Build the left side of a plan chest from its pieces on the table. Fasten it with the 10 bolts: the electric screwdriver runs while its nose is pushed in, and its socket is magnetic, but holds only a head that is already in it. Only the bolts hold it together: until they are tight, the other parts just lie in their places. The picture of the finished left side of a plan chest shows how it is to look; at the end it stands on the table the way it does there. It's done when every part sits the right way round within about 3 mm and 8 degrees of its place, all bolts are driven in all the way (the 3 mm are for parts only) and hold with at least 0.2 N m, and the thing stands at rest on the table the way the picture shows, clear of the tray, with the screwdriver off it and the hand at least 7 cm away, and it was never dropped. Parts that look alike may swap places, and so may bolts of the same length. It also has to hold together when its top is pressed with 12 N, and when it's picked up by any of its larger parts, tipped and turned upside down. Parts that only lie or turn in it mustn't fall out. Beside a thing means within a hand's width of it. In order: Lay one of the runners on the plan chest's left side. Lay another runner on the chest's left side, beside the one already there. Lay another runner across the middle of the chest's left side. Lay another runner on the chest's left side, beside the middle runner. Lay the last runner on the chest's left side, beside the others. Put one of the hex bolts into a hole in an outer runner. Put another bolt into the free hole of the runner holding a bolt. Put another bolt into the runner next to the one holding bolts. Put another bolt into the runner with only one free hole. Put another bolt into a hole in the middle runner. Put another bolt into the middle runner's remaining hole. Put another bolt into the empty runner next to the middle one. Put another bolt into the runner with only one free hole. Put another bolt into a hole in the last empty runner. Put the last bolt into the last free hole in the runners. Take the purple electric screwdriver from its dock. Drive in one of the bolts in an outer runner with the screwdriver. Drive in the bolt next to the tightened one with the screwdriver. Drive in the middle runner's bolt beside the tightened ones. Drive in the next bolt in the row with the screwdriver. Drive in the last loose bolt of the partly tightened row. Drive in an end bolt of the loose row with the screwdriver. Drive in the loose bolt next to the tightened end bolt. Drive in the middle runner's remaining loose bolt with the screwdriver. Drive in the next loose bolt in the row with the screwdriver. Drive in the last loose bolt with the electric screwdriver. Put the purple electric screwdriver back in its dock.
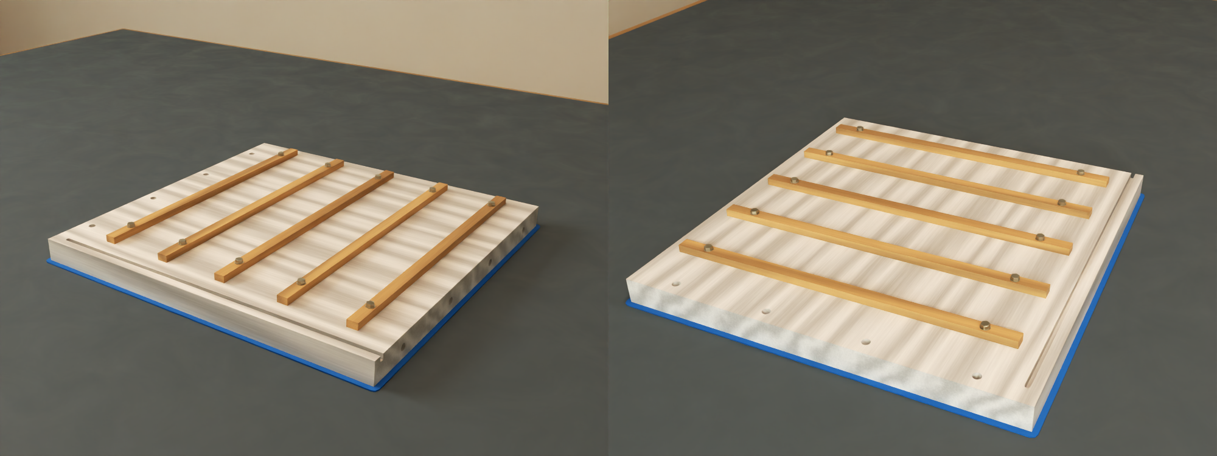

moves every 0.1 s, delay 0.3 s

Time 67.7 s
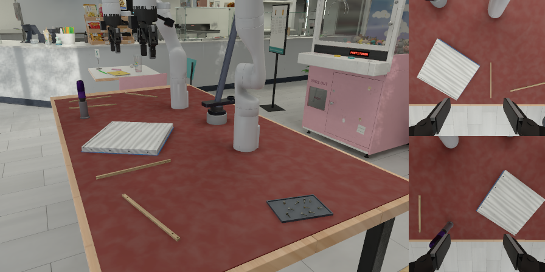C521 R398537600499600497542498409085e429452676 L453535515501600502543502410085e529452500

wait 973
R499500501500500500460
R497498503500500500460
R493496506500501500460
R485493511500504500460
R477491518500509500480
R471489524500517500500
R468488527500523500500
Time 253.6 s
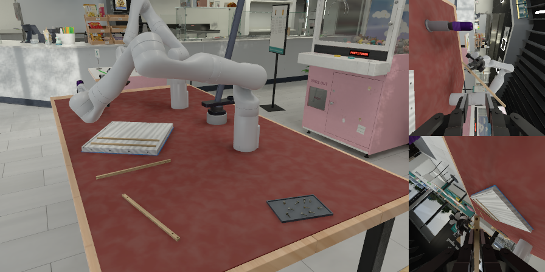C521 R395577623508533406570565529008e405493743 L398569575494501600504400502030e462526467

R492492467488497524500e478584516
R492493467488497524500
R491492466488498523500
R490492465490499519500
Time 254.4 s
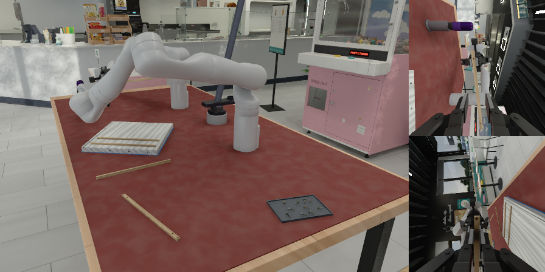C521 R387573595507505400509599505008e386552748 L398569575494501600504400502030e462526467

hold
hold
hold
hold
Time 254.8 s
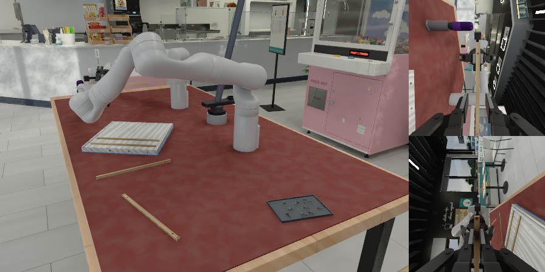C521 R385571588506502400504600503008e383558745 L398569575494501600504400502030e462526467

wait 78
L500500502
L500499505500500501500
L501499510
L501499513
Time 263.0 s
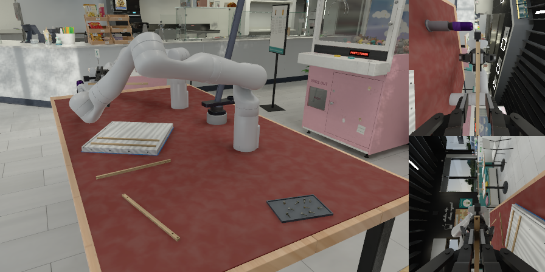C521 R386572588506502400504600503008e383558745 L398569575494501600504400502030e462526467

L500499514
L499499512
L500500510
L501500508
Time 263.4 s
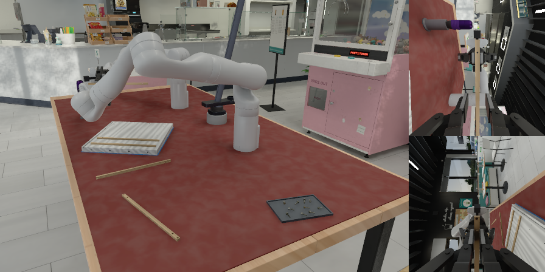C521 R386572588506502400504600503008e383558745 L399569579494501600505400501030e461526468

L500500507
L499500505
L500500504
L500500503500500500470
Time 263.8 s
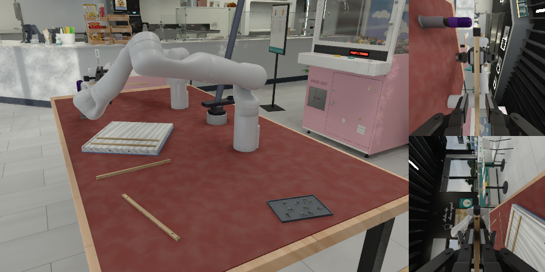C521 R386572588506502400504600503008e383558745 L399569583494501600505400502030e460526470

hold
hold
hold
hold
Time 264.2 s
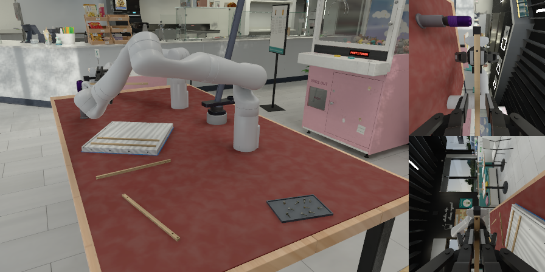C521 R386572588506502400504600503008e383558745 L398569585494501600505400502030e459526471

hold
hold
hold
hold
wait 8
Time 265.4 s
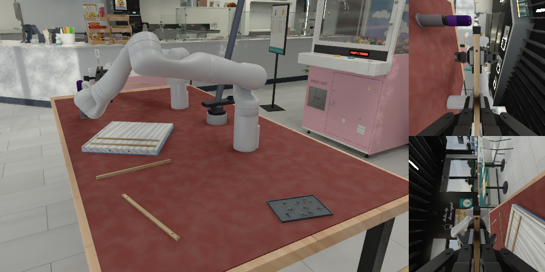C521 R385572588506502400504600503008e383559745 L398569585494501600505400502008e459526471

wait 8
R500500500500500500522
hold
hold
hold
hold
hold
R500500503 L500500498
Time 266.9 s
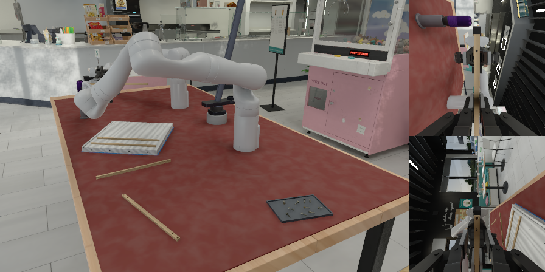C521 R386572588506502400504600503030e383559745 L398569585494501600505400502008e459526470

R500499507 L500500495
R500498514 L502504488499500500500
R499499521 L506510481498500501500
R499500522 L508514479494500501500
R499500516 L507515484487501500500
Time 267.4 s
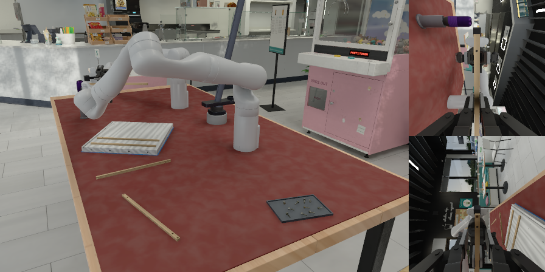C521 R386571590506502400504600503030e384557746 L398569583494501600505400502008e459526470

R500500509 L506513488482501501500
L507513489479501501500
L508515488479501501500
L508514489479500501500
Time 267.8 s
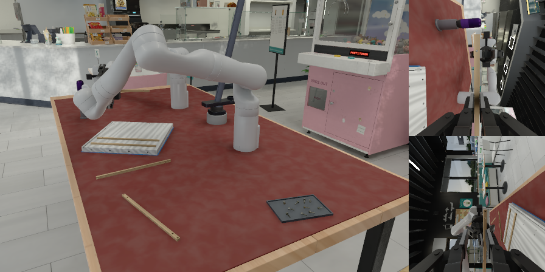C521 R385571598506502400504600503030e389550752 L402575575494518598506402518008e464517469

L509515490479501500500
L509514491479501500500
L507515490479501501500
L507515491479501501500
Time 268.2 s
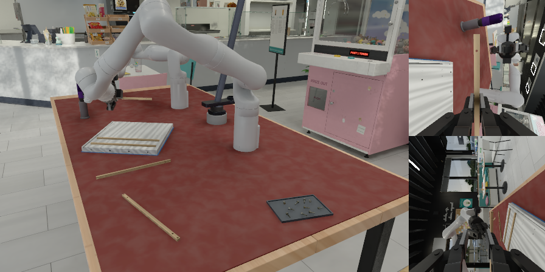C521 R385571598506502400504600503030e390549753 L405582571494543590507410543008e467503474

L507515491479501500500
L508514490479501500500
L508514490479502500500
L508514491479502501500
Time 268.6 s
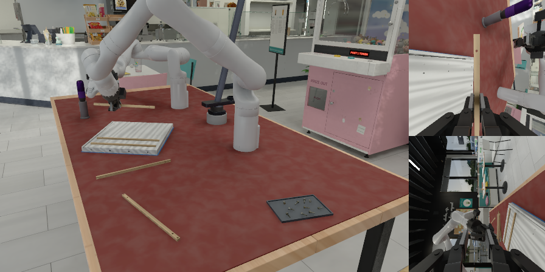C521 R385571598506502400504600503030e389549752 L408589567495567574509427568008e470488487

L507514491478502500500
L507514491478501500500
L507514491479501500500
L507515490479502500500
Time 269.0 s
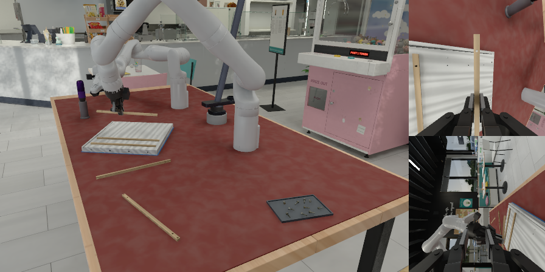C521 R385571598506502400504600503030e389549752 L412597562496588547511453588008e472475508

L506515491479502500500
L506515493479502499500
L505517494482502499500
L504521494486501500500
